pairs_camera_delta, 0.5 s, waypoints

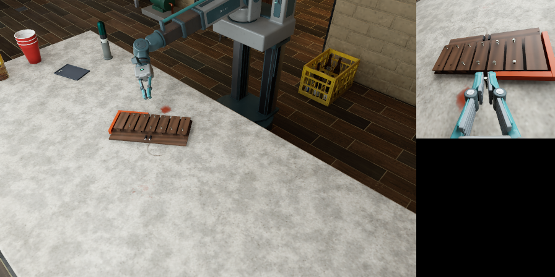R -258 -183 1460, 16 94 -31, -97 21 13, 6. Base. Camera 936, 0 -73 -68

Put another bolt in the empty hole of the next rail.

position x=+112 y=+56 z=-48 rotation rx=-19.0 ry=-5.9 rz=+2.7 grip=-6
